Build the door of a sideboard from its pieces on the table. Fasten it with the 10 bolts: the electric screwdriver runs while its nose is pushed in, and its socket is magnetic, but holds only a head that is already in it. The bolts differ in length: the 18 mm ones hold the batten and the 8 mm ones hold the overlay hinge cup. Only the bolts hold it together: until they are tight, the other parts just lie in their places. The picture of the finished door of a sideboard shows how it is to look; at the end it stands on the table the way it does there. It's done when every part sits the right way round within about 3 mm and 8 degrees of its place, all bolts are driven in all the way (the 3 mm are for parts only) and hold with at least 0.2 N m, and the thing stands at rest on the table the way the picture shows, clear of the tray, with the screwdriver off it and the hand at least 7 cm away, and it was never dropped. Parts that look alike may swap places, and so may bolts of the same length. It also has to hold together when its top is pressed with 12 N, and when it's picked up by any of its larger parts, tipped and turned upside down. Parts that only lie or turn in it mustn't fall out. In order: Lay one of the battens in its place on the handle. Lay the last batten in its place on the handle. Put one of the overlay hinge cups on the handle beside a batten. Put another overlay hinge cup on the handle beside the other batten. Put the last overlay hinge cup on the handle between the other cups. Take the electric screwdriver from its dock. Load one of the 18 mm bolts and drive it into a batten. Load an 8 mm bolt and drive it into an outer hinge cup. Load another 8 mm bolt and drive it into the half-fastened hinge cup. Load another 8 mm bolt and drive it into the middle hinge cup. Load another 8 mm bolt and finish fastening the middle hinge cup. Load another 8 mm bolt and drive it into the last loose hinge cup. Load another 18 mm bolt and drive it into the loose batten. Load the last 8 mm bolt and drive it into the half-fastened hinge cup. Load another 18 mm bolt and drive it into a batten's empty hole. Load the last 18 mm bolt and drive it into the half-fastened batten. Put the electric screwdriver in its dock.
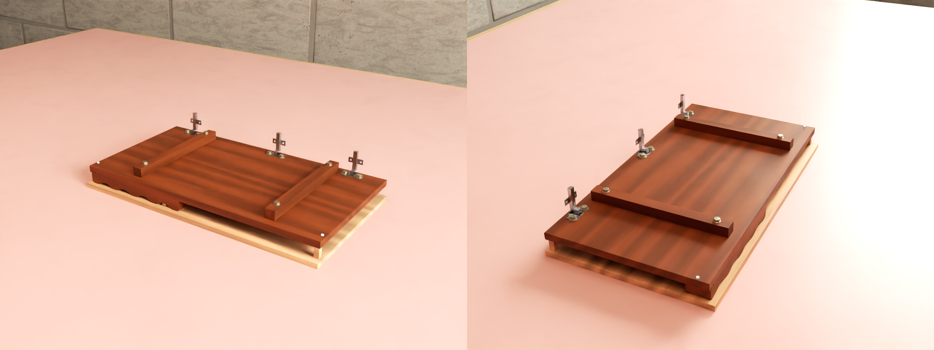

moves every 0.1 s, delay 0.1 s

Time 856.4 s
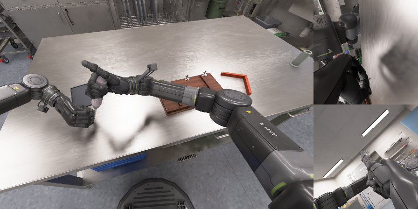C554 R459561302472477407422448536000t565595580i522534565m505531559r489528554l473536570e559578306 L441612313579556525468502595000t517462607i519450608m507456568r490458560l479460555e376556259

R496495505498498497500
R496496505498499497500
R497496504498499498500
R498497503498499498500
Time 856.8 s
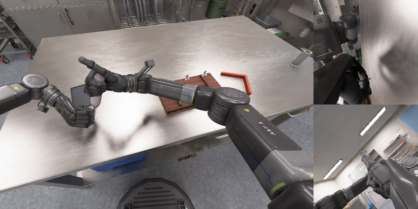C554 R457559304473474407419453536000t565595580i522534565m505531559r489528554l473536570e557576306 L441612313579556525468502595000t517462607i519450608m507456568r490458560l479460555e376556259

R499497502
hold
R501497499
R502496499
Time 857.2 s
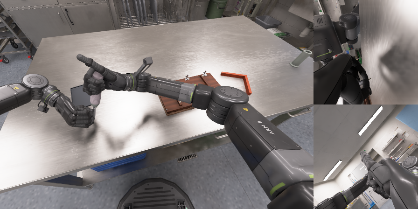C554 R456559306473473408418456537000t565595580i522534565m505531559r489528554l473536570e556576306 L441612313579556525468502595000t517462607i519449608m507456568r490458560l479460555e376556259

R503494499
R504492500
R504490500
R505488500
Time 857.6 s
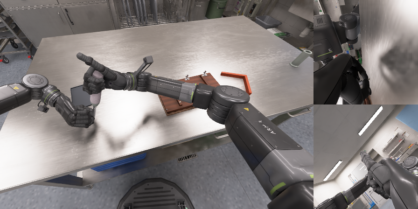C554 R457558306473473408418456537000t565595580i522534565m505531559r489528554l473536570e556575307 L441612313579556525468502595000t517462607i519449608m507456568r490458560l479460555e376556259

R506487501
R508487505
R510489508 L501499499t501497499
R512492513
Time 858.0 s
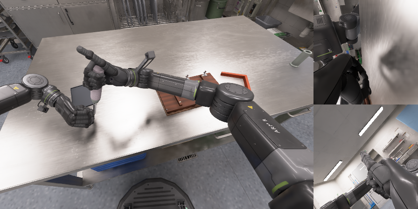C554 R459554307473473408418456537000t565595580i522534565m505531559r489528554l473536570e558573307 L441612313579556525468502595000t517461606i519450608m507457567r490458560l479460555e376556259

R513497515502500501500
R515503517503501503500
R515508515504502504500
R514511513505502504500
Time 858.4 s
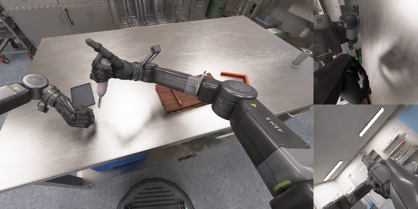C554 R463553313473474407419454537000t565595580i522534565m505531559r489528554l473536570e559572308 L441612313579556525468502595000t517461606i519450608m507457567r490458560l479460555e375556259

R512509509505501504500
R508506506504501503500
R505503502
L501499499
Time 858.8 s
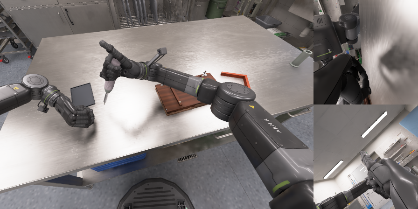C554 R467557318472477407422449536000t565595580i522534565m505531559r489528554l473536570e559573307 L441612313579556525468502595000t517461606i519450608m507457567r490458560l479460555e375556259

R502499499501500501500
hold
hold
Re496513495
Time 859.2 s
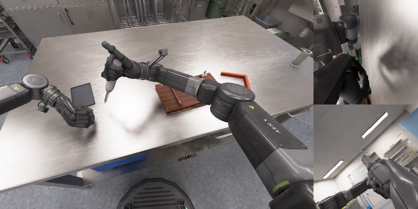C554 R468558318472478407423448536000t565595580i522534565m505531559r489528554l473536570e558574307 L441613313579556525468502595000t517461606i519450608m507457567r490458560l479460555e375556259

hold
hold
hold
hold
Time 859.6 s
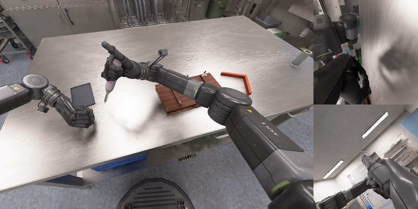C554 R468558318472478407423448536000t565595580i522534565m505531559r489528554l473536570e558577306 L441613313579556525468502595000t517461606i519450608m507457567r490458560l479460555e375556259

hold
hold
hold
hold
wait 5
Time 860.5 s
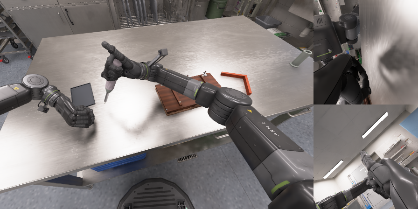C554 R468558318472478407423448536000t565595580i522534565m505531559r489528554l473536570e558577306 L441613313579556525468502595000t517461606i519450608m507457567r490458560l479460555e376556259

hold
hold
hold
hold
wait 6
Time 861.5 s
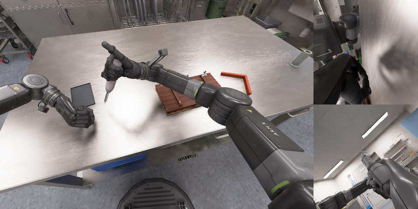C554 R468558318472478407423448536000t565595580i522534565m505531559r489528554l473536570e558577306 L441613313579556525468502595000t517461606i519450608m507457567r490458560l479460555e375556259

hold
hold
hold
hold
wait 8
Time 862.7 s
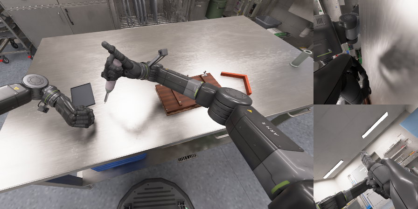C554 R468558318472478407423448536000t565595580i522534565m505531559r489528554l473536570e558577306 L441613313579556525468502595000t517461606i519450608m507457567r490458560l479460555e375556259

hold
R501497499 L501497499i500501498
R502491499 L501491500t500506504i499493503m500500502r500501501l500500501
R504484499500501500500 L501483500t497519508i497477507m500501503r500502503l500500502
R511477501500503499500 L502473498t497529509i496468508m500502504r500502504l500500503
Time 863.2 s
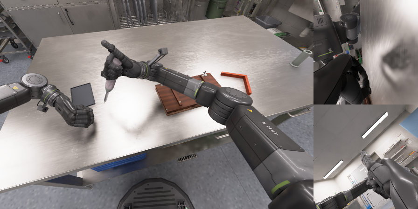C554 R468556318472477407423448536000t565595580i522534565m505531559r489528554l473536570e558577306 L441611313579556525468502595000t518463608i519447609m507457568r490459561l478460555e375556259

R521473504499507498500 L503465495t496523505i497474505m500501504l500500502
R534472509498512497500 L503458493t499514502m499499504r500500502l500500502
R544474512497516495500 L503457492r500499502l501501502
R551475514497519494500 L502460492t500502500
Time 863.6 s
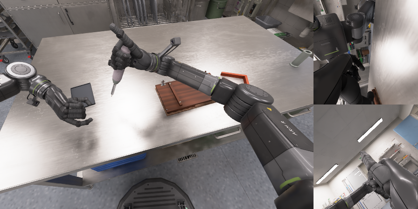C555 R478550319459476412426452548000t565595580i522534565m505531559r489528554l473536570e571577303 L443601310579556524470502595037t514489615i515417616m506457573r490460565l478460558e374556256

R552477512497519494500 L503466493i500499500l500501501
R553478512497519494500 L502472494t501500500e498490496
R551480512497519494500 L502478495
R550484513497519494500 L501485497
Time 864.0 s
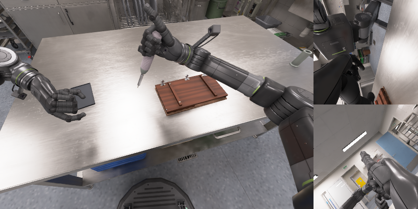C554 R495538327437477426436461567000t565595580i522534565m505531559r489528554l473536570e596569299 L442585309579556525468502595039t514490615i515416616m506457574r490459566l478461559e372548253

R551487513496519494500 L501490498
R551491512496519494500
R551492512496519494500 L501497499
R550494512497519494500
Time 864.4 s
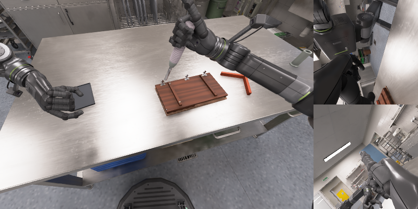C554 R514534334418479447453470583000t565595580i522534565m505531559r489528554l473536570e616563287 L442582309579556525468502595039t515490616i515416616m506457574r490459566l478461559e371547252

R550496513497519493500
R548499512497519493500
R548502512496519494500
R548505512496519494500
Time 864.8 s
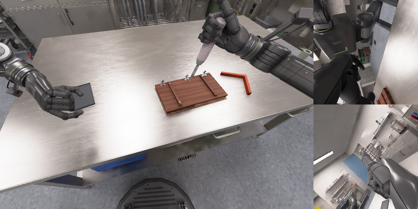C554 R533534340406484471475478594000t565595580i522534565m505531559r489528554l473536569e628557272 L442582309579556525468502595039t515490616i515416616m506457574r490459566l478461559e371547253

R546507512496517494500
R541511511497516494500
R534515510498514495500
R524521506498510496500
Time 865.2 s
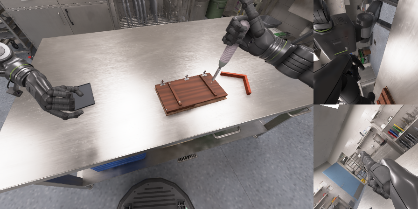C554 R550538346401490494496484599000t565595580i522534565m505531559r489528554l473536569e635553259 L442582309579556525468502595039t515490616i515416616m506457574r490459566l478461559e371547253

R515523503499506497500
R507523500
R502519499
R500513499500500499500
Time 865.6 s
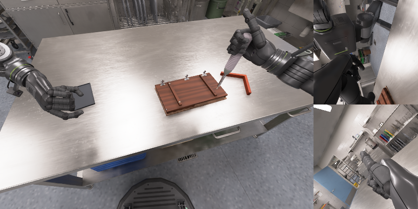C554 R556548348400493502503486599000t565595580i522534565m505531559r489528554l473536569e636554254 L442582309579556525468502595039t515490616i515416616m506457574r490459566l478461559e371547253

R500507499
R499503499
R499500498500500499500
hold
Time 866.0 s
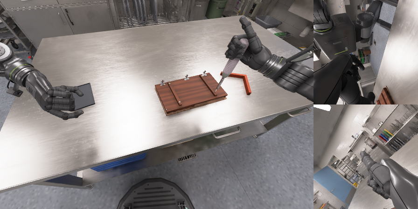C554 R556551348400493502503486599000t565595580i522534565m505531559r489528554l473536569e636555254 L442582309579556525468502595039t515490616i515416616m506457574r490459566l478461559e371547253

hold
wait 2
R500498499500500499500
hold
hold
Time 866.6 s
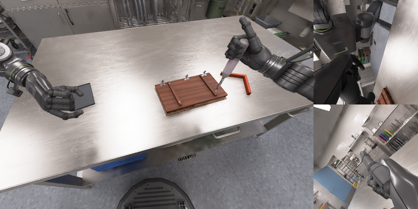C554 R556551348400493502503486599000t565595580i522534565m505531559r489528554l473536569e636555254 L442582309579556525468502595039t515490616i515416616m506457574r490459566l478461559e371547253

hold
hold
hold
hold
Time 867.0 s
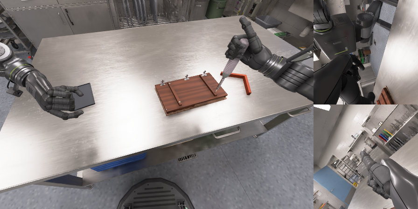C554 R556551348400493502503486599000t565595580i522534565m505531559r489528554l473536569e636555254 L442582309579556525468502595039t515490616i515416616m506457574r490459566l478461559e371547253

hold
hold
hold
hold
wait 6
